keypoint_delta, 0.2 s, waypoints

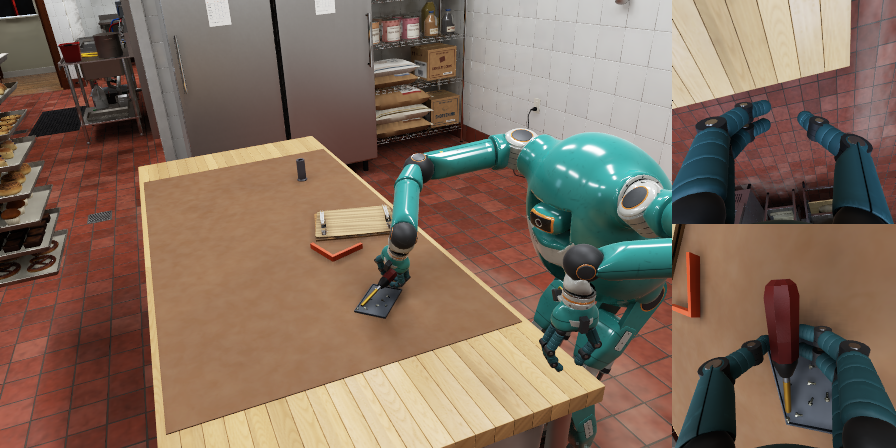R 96 860 1343, -14 85 51, 71 44 -55, 24, tips 0 -21 145, 12 21 146, -12 21 146. L 425 776 849, 0 100 0, 100 0 6, 29, tips 0 24 145, 12 -22 146, -12 -23 146. Base. Camera 1669, -3 45 89, 100 7 0

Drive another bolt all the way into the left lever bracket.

R494499491511506492490493508t500522490i500482493m500481493 L500500500500500501500500501t500500500i500499500m500500500 B500500500
